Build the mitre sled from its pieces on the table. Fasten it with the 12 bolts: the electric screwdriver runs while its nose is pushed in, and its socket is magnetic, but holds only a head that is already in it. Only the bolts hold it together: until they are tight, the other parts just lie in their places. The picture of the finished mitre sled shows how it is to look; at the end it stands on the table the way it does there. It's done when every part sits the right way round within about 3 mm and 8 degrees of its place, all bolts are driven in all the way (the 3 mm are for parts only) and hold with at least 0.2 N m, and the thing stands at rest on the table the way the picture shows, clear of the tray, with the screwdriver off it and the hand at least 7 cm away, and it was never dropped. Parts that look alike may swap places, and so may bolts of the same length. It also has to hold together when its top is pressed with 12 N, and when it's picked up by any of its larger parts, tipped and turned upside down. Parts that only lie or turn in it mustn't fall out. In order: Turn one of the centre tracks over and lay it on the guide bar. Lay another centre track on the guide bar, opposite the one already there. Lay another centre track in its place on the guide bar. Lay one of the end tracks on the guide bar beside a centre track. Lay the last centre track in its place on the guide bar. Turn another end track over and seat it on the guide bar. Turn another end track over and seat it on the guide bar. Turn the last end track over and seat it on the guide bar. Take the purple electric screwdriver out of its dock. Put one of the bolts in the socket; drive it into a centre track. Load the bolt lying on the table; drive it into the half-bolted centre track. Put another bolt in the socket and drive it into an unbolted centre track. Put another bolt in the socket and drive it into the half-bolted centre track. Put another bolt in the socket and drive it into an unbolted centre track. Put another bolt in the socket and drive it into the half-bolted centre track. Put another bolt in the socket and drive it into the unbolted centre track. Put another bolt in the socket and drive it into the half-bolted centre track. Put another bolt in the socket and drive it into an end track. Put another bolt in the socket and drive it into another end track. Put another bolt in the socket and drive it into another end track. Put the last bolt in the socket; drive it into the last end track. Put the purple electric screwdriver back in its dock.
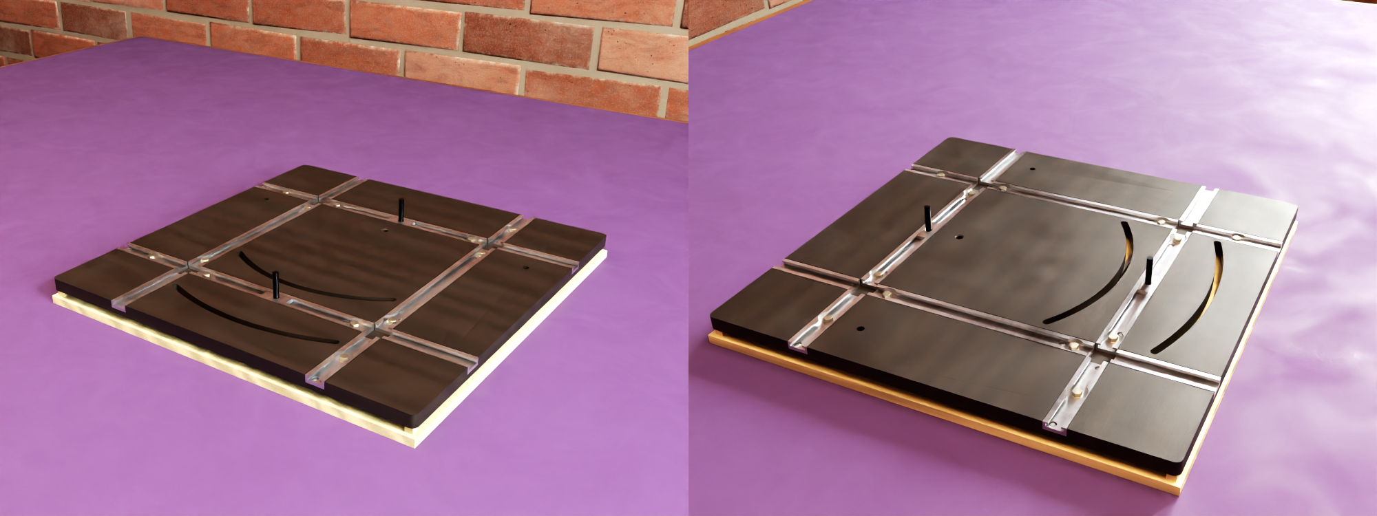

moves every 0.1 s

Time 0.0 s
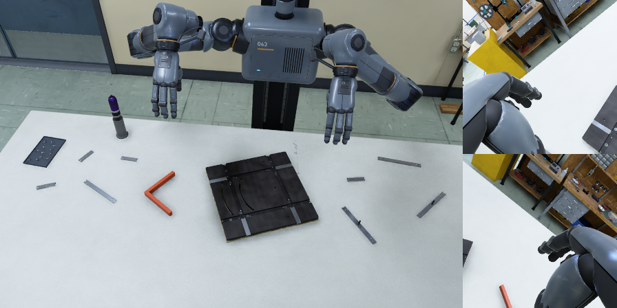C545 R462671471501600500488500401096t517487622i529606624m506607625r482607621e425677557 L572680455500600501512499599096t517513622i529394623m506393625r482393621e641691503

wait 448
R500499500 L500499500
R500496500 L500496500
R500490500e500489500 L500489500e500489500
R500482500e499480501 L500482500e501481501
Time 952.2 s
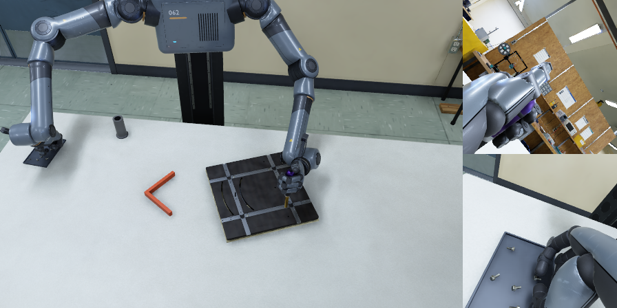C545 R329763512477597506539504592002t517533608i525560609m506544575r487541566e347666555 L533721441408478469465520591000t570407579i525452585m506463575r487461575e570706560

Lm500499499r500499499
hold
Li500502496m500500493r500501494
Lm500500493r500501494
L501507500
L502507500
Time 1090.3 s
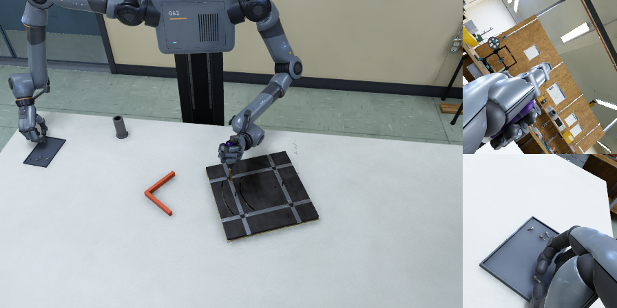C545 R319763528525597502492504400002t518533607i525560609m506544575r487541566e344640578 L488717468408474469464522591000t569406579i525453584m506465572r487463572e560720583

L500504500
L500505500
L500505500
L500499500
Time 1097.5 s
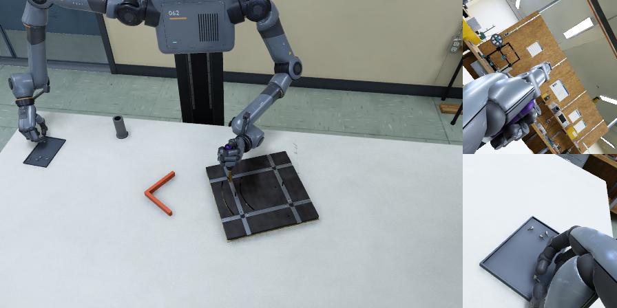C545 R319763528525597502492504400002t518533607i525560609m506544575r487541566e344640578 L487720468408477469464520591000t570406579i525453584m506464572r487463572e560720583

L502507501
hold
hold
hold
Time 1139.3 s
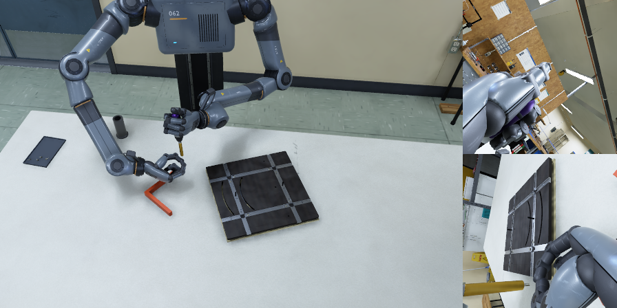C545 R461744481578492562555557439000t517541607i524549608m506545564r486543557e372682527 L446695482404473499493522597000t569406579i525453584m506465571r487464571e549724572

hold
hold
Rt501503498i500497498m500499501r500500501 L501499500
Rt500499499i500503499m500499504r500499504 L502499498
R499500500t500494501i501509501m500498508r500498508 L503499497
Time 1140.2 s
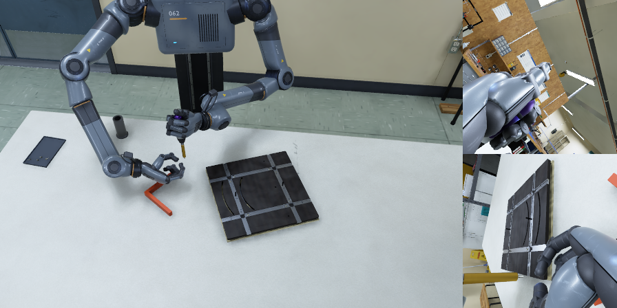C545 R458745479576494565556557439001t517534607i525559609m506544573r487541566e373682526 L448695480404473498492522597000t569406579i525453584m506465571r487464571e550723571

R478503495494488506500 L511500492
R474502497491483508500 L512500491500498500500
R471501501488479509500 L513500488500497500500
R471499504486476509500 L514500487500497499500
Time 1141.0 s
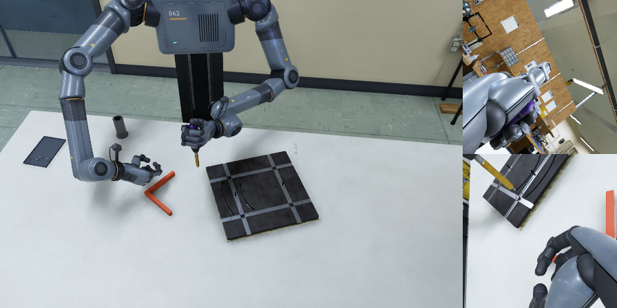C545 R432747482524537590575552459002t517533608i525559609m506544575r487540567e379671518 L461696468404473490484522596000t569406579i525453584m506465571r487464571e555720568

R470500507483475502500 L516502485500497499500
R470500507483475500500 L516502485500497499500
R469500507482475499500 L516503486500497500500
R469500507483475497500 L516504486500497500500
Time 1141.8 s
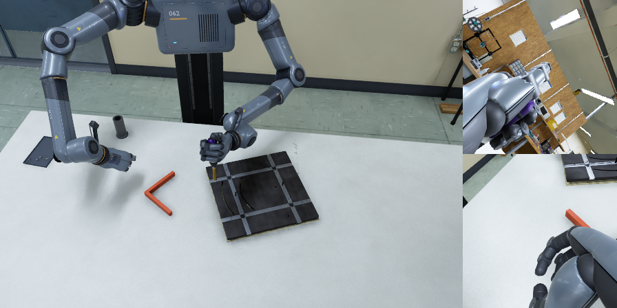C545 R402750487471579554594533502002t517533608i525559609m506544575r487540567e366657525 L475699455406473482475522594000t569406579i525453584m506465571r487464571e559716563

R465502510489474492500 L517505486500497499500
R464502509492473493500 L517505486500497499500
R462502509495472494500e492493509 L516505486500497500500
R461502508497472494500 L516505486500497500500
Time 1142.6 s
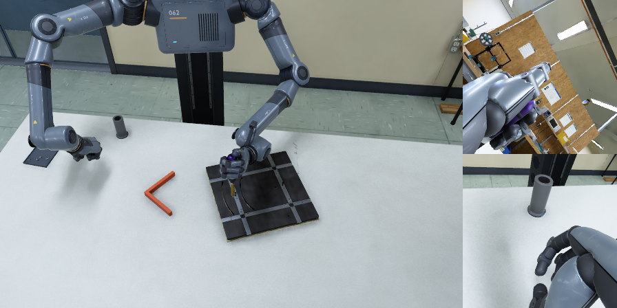C545 R366753494463593507563520575002t517533608i525559609m506544575r487540567e356652536 L491705441408472473467522592000t569406579i525453584m506465571r487464571e561710556

R460504509500471495500 L510508490500498499500
R460503509500471495500 L510509491500498499500
R459502508501471496500 L509510492500498500500
R459503508501471496500 L508508494500498500500
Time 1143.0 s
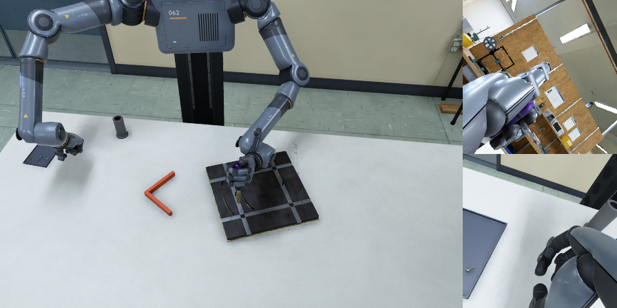C545 R351754497469595494531516594002t517533608i525559609m506544575r487540567e354651540 L494709438408472471465522591000t569406579i525453584m506465571r487464571e561709554

R460503509502471496500 L505509496
R463505508502474496500 L504508497
R470509506502478497500 L503507498
R478512505502483498500 L502506498
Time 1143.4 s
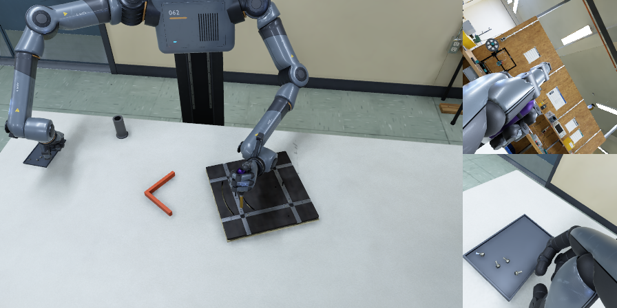C545 R334758500480597486491512599002t517533608i525559609m506544575r487540567e351651544 L496713436409472470464522591000t569406579i525453584m506465571r487464571e559709552

R486512503501489499500 L500505500
R492511501500494500500 L500504500
R497509501 L500503501
R499505501500500500500 L500502500
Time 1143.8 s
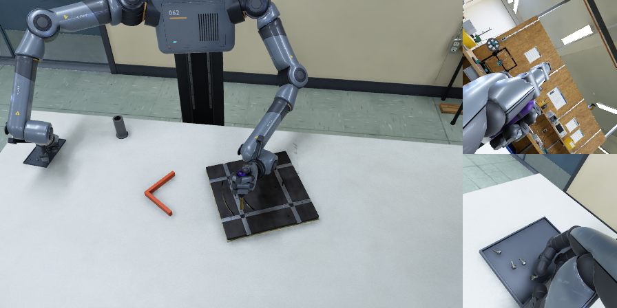C545 R331762501482597485483512598002t517533608i525559609m506544575r487540567e352652543 L497715436409472470464522590000t569406579i525453584m506465571r487464571e559709552

hold
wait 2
R500500500
hold
hold
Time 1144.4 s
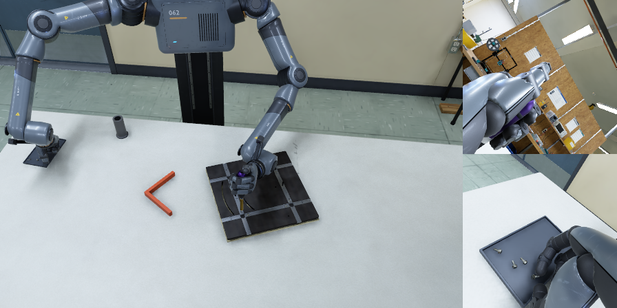C545 R331763501482597485483512598002t517533608i525559609m506544575r487540567e352653543 L497715436409472470464522591000t569406579i525453584m506465571r487464571e559709551

hold
L500499501
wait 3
L499500500
hold
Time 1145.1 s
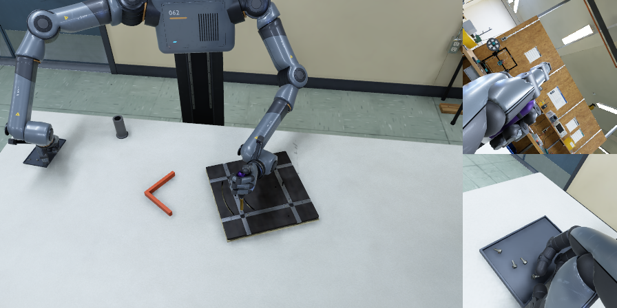C545 R331763501482597485483512598002t517533608i525559609m506544575r487540567e352653543 L496715436409473470464522591000t569406579i525453584m506465571r487464571e559709551

L499500501500499499500
L500501502
L500502502
L500501501
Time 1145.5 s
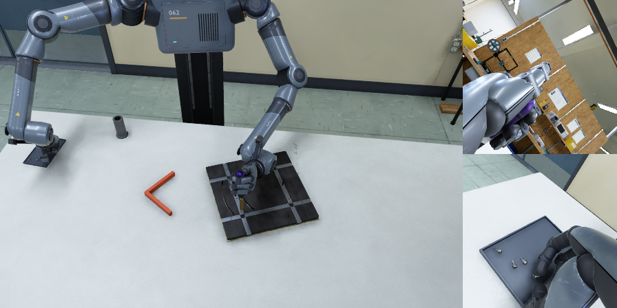C545 R331763501482597485483512598002t517533608i525559609m506544575r487540567e352653543 L496716436409473469463522590000t569406579i525453584m506465571r487464571e558710552

L500503500
L500505500
L499505500
L500499500
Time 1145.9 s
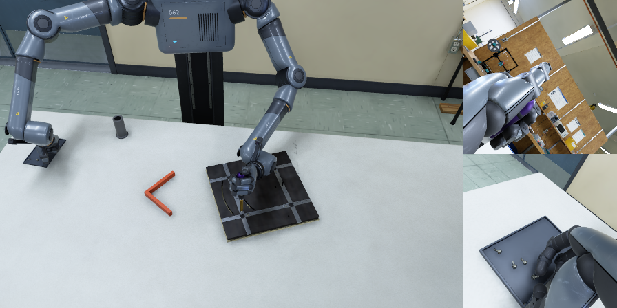C545 R331763501482597485483512598002t517533608i525559609m506544575r487540567e352653543 L496717436409473469463523590000t569406579i525453584m506465571r487464571e558710552

hold
hold
hold
hold
hold
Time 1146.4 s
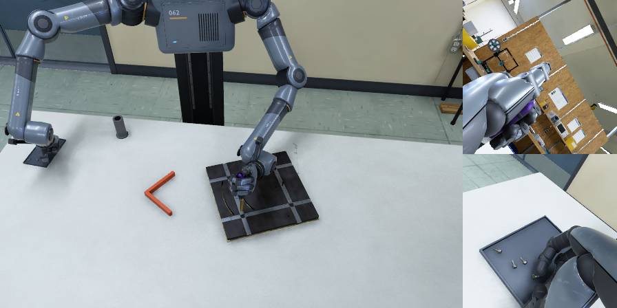C545 R331763501482597485483512598002t517533608i525559609m506544575r487540567e352653543 L496717436409473469463522590000t569406579i525453584m506465571r487464571e558710552

hold
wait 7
L498500500
hold
L499500500
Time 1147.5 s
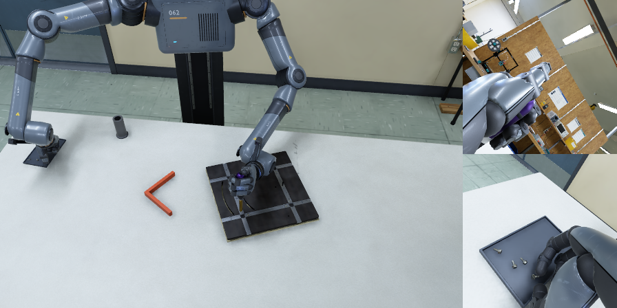C545 R331763501482597485483512598002t517533608i525559609m506544575r487540567e352653543 L496717436409473469463522590000t569406579i525453584m506465571r487464571e558710552

L500500499
L501500499
L502500500
L502500502
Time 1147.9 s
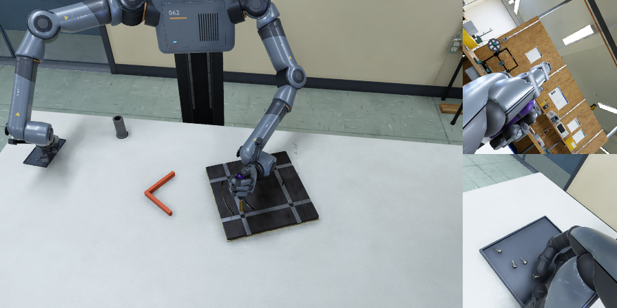C545 R331763501482597485483512598002t517533608i525559609m506544575r487540567e352653543 L496717436409473469463522590000t569406579i525453584m506465571r487464571e557710551

L500500503
L499500502
L498500501
L498500499
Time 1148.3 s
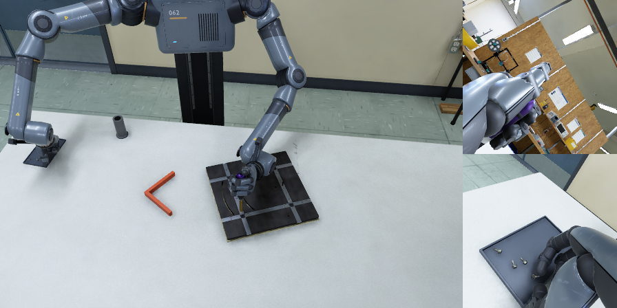C545 R331763501482597485483512598002t517533608i525559609m506544575r487540567e352653543 L496718436409473469463522590000t569406579i525453584m506465571r487464571e557710552

L499500498
L501500498
L502500500
L502500502
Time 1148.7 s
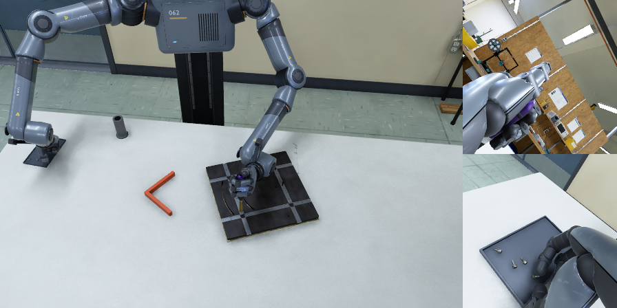C545 R331763501482597485483512598002t517533608i525559609m506544575r487540567e352653543 L496718436409473469463522590000t569406579i525453584m506465571r487464571e557710551

L500500503
L499500502
L498500500
L499500499
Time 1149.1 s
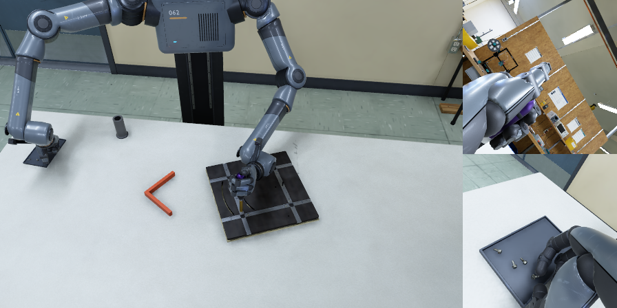C545 R331763501482597485483512598002t517533608i525559609m506544575r487540567e352653543 L496718436409473469463523590000t569406579i525453584m506465571r487464571e557710552

L500500499
L501500499
L501500500
hold
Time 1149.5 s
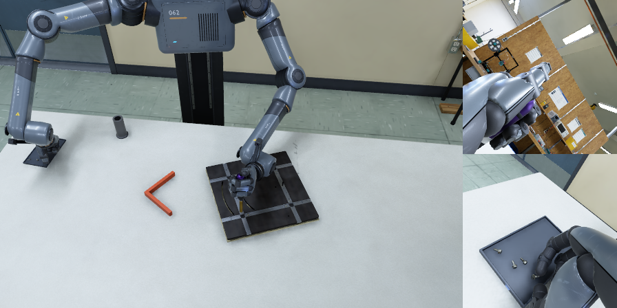C545 R331763501482597485483512598002t517533608i525559609m506544575r487540567e352653543 L496718436409473469463522590000t569406579i525453584m506465571r487464571e557710551

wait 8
L500501501
L500503501
L500505501
L501506501
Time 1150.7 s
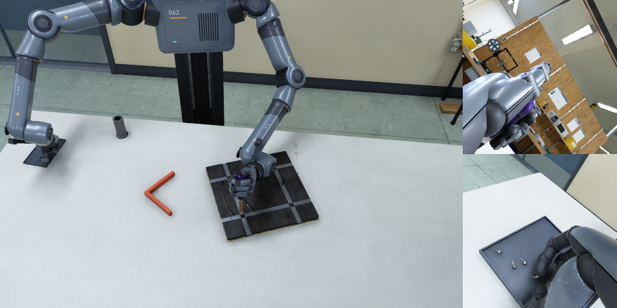C545 R331763501482597485483512598002t517533608i525559609m506544575r487540567e352653543 L496719436409473469463523590000t569406579i525453584m506465571r487463571e557710551

hold
L501505500
L501506500501500501500
hold
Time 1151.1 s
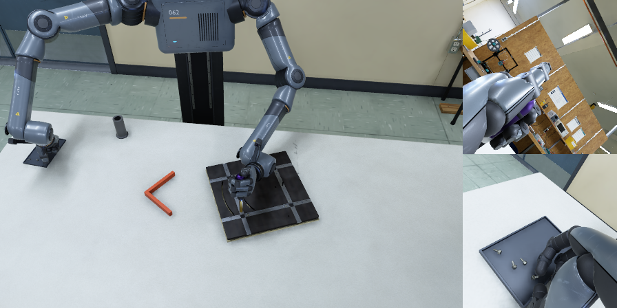C545 R331763501482597485483512598002t517533608i525559609m506544575r487540567e352653543 L496719436409473470463523590000t569406579i525453584m506465571r487463571e557710551

hold
L501506500
hold
L501506500502500501500
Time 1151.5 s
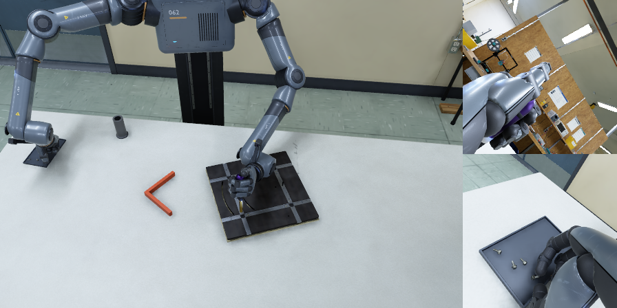C545 R331763501482597485483512598002t517533608i525559609m506544575r487540567e352653543 L496720436408474470464523590000t569406579i525453584m506465571r487463571e557710551

L502506500503500500500
L502506500503500500500
L501507500503500501500
L501507500504499501500
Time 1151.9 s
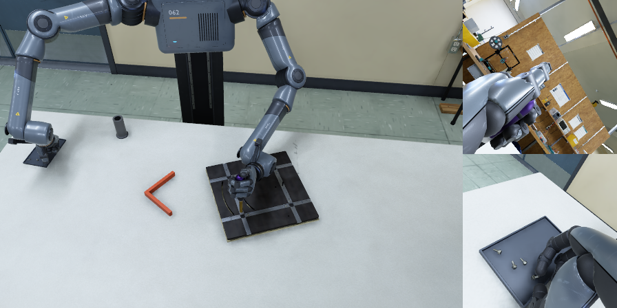C545 R331763501482597485483512598002t517533608i525559609m506544575r487540567e352653543 L495720436408475469464521591000t569406579i525453584m506465572r487463571e557710551

hold
L502506501503500500500
hold
hold
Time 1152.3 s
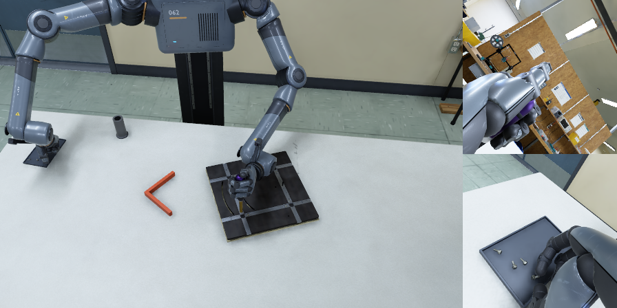C545 R331763501482597485483512598002t517533608i525559609m506544575r487540567e352653543 L495720436408476470465520591000t569406579i525453584m506465572r487463572e558710551

hold
L502506500
hold
Le486516512
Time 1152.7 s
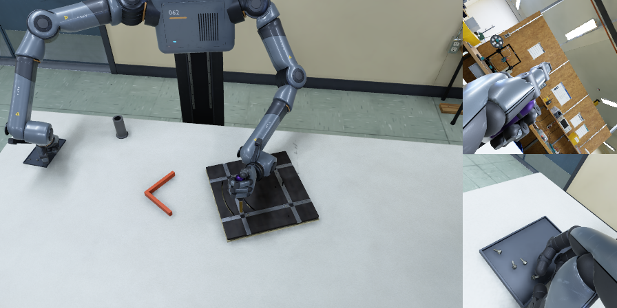C545 R331763501482597485483512598002t517533608i525559609m506544575r487540567e352653543 L495720436408476470465521591000t569406579i525453584m506465572r487463572e558710551

L502506501
L502507501
hold
L502507500
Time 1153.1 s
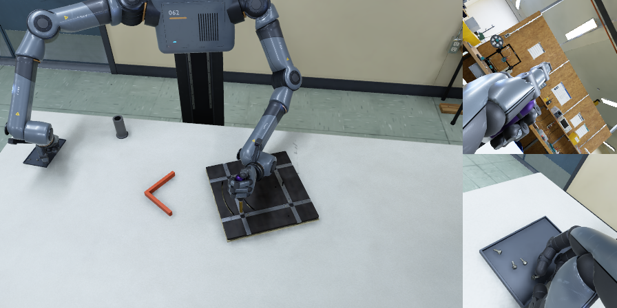C545 R331763501482597485483512598002t517533608i525559609m506544575r487540567e352653543 L495720436408476470465520591000t569406579i525453584m506465572r487463572e554713553

hold
L502507501
hold
hold
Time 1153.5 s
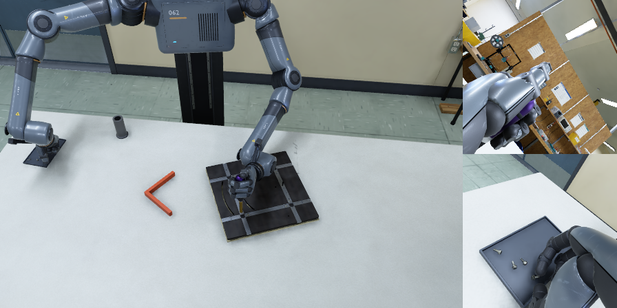C545 R331763501482597485483512598002t517533608i525559609m506544575r487540567e352653543 L495721436408476469465521591000t569406579i525453584m506465572r487463572e554713554

hold
L502507500
hold
hold
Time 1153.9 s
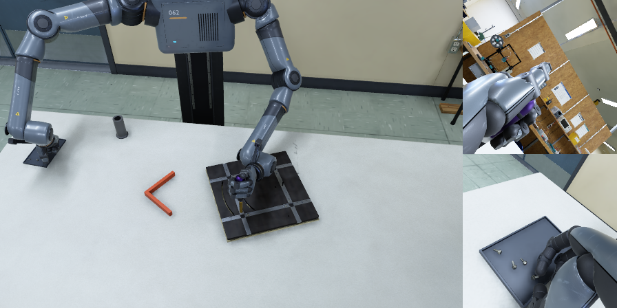C545 R331763501482597485483512598002t517533608i525559609m506544575r487540567e352653543 L495721436408476469465520591000t569406579i525453584m506465572r487463572e554713553

hold
L502507500
Li500500498m500499500r500499500
L502507501r500499500
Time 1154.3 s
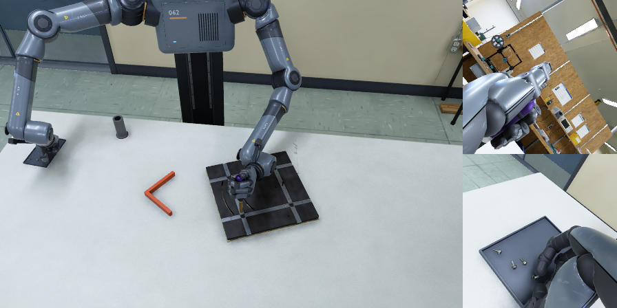C545 R331763501482597485483512598002t517533608i525559609m506544575r487540567e352653543 L495721436408477469464520591000t570406579i525453584m506464573r487462573e554713554

hold
Li500500498m500498500r500499499
Lr500499499
hold
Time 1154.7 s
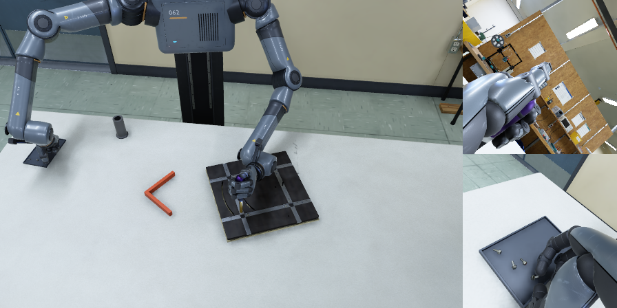C545 R331763501482597485483512598002t517533608i525559609m506544575r487540567e352653543 L496721436408477469464520591000t570406579i525452585m506463575r487461574e554713554

L501507500502499502500r500499499
hold
Li500502496m500500492r500501493
hold
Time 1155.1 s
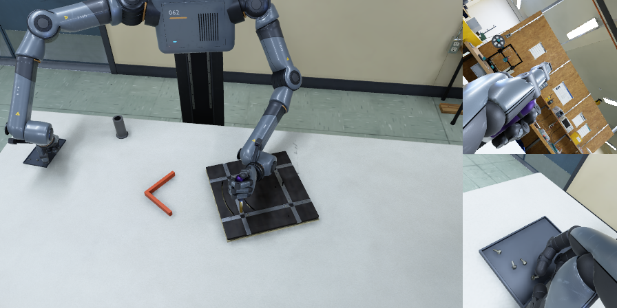C545 R331763501482597485483512598002t517533608i525559609m506544575r487540567e352653543 L496721436408477469464520591000t570407579i525452584m506464573r487462573e554713554

hold
hold
Lr500500496
Li500501498m500499496
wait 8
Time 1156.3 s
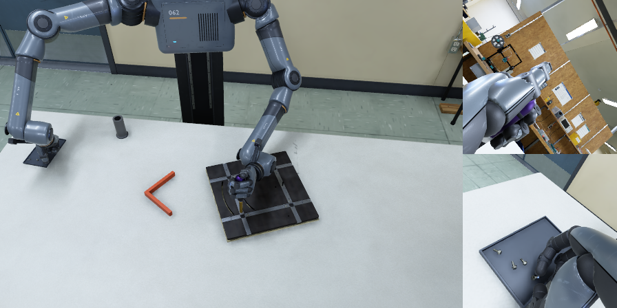C545 R331763501482597485483512598002t517533608i525559609m506544575r487540567e352653543 L495721436408476469464520591000t570406579i525453584m506465572r487463572e554713554

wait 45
R500500500
R500501501500499500500
R500502503500498500500
R500503504500498500500
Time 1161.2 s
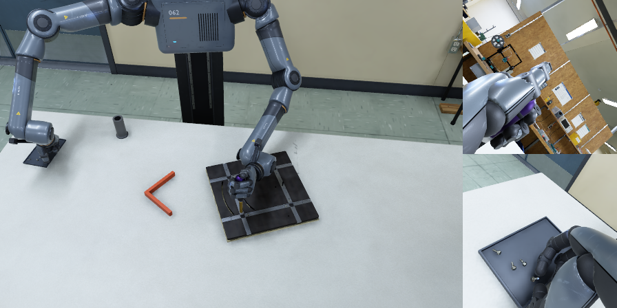C545 R330763502482597484481512597002t517533608i525559609m506544575r487540567e351653544 L495721436408476469464520591000t570406579i525453584m506465572r487463572e554713554

R499503504
R499503504500499500500
R500504502
R500505501
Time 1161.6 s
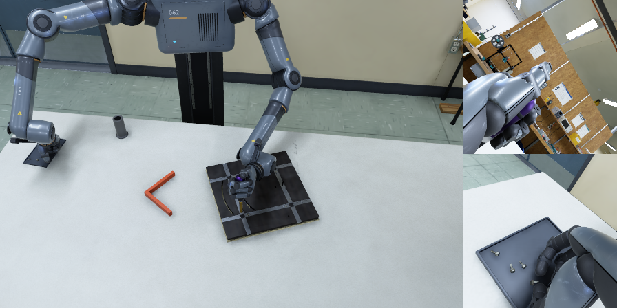C545 R330765503483597484480512597002t517533608i525559609m506544575r487540567e351653544 L495721436408476469464520591000t570406579i525453584m506465572r487463572e554713554

R500505500
R500505499
R501505499
R501500500
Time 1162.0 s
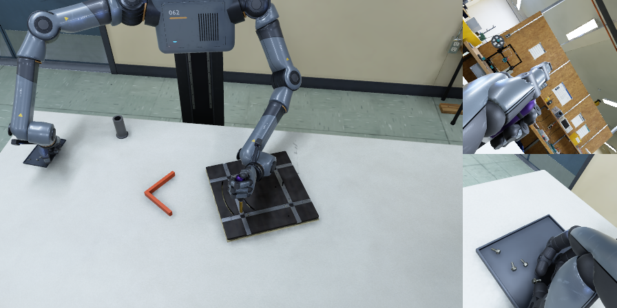C545 R330766503482597484480513597002t518533607i525559609m506544575r487540567e351654544 L496721436408476469464520591000t570406579i525453584m506465572r487463572e554713554

R500499500
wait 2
R501500499
hold
Rt500502500i500498500
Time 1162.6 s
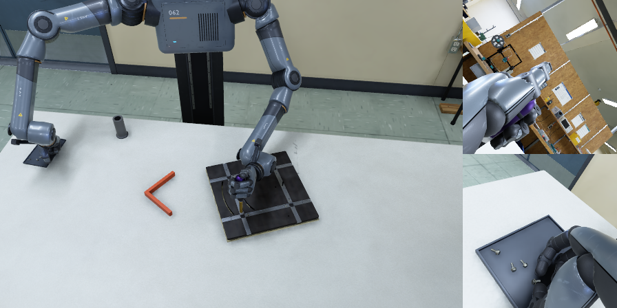C545 R330766504483597484480512597002t517533607i525559609m506544575r487540567e351654544 L495721436408476469464520591000t570406579i525453584m506465572r487463572e554713554

R501500499t500505500i500495500
hold
Rt500504500i500495500
Rt500503500i500495500
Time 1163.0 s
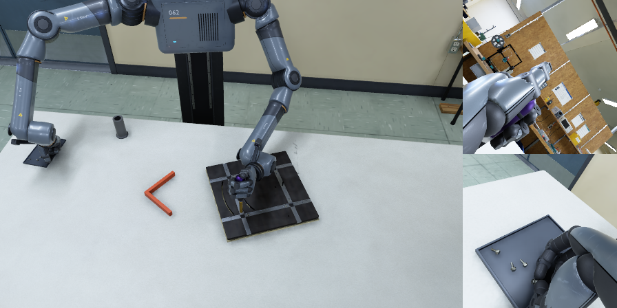C545 R330766503482597484480512597000t518538607i525554609m506544575r487540567e351654544 L495721436408476469464520591000t570406579i525453584m506465572r487463572e554713554

Rt500503500
Rt500503500i500499500
Rt500501500i500498499
Rt500503498i499495497m500500498r500500498
